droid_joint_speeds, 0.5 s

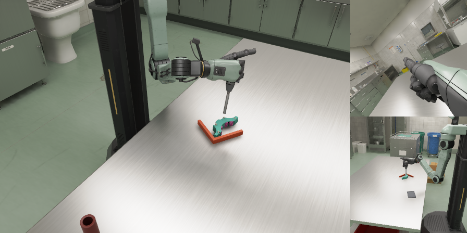R joints 48 3 122 79 -91 20, 501 -86 978, 28 92 -28, 96 -26 10, 0, tips 80 114 95, 29 41 75, 7 38 74, -15 40 80. Torso joints 539. Base. Camera 694 -1130 1542, -33 71 -63, 91 41 -1

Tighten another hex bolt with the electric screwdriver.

[-0.03, -0.05, 0.00, -0.03, 0.01, -0.07, 1.00, 0.000, 0.000, 0.000, 0.000, 0.000, 0.000, 0.000, 0.000, 0.000, 0.000, 0.000, 0.000, 0.000, 0.000, 0.000, 0.000]
